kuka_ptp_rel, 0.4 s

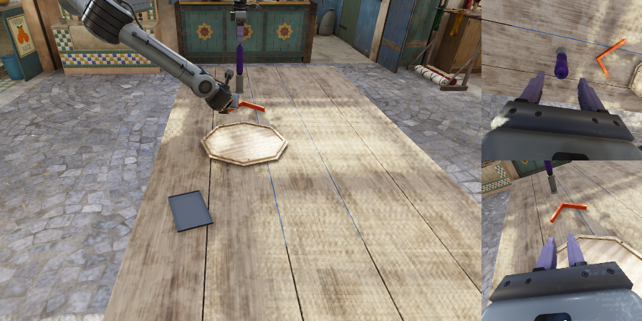R joints 73 25 -119 70 -7 48 -129, 490 0 136, -25 86 -45, 96 28 0, 24. L joints -5 104 -9 123 -70 6 -30, 326 462 271, 0 -2 -100, 46 -89 2, 64. Torso joints 489. Base. Camera 985 -1005 595, -34 77 -54, 91 41 1

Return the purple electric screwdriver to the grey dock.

END
